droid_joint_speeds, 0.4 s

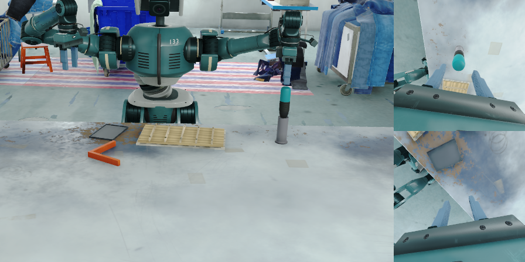R joints 123 65 -90 106 -67 113 -18, 380 -318 257, 0 0 -100, 90 -44 0, 44. L joints 122 62 -100 70 -82 112 89, 468 469 246, 0 0 -100, 99 -17 0, 62. Torso joints 242. Base. Camera 2244 73 705, -94 4 -35, 3 100 3

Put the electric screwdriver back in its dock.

[0.00, 0.00, 0.00, 0.00, 0.00, 0.00, 0.00, 0.60, 0.00, 0.00, 0.00, -0.01, 0.00, 0.01, 0.00, 0.44, 0.000, 0.000, 0.000, 0.000]
